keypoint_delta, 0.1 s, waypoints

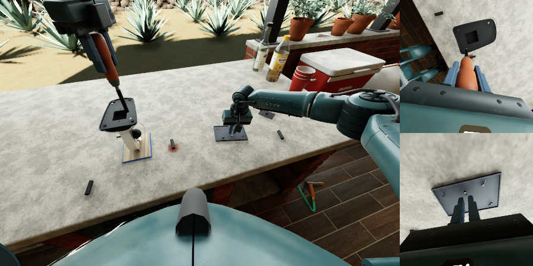R 149 498 482, -1 99 17, -100 0 -5, 10. L -229 154 377, -1 100 0, 25 0 97, 34. Base. Camera 528, 0 73 68, 100 0 0

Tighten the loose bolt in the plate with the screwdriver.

R500500500504499500495499500 L500504500492499467509499532 B500500500
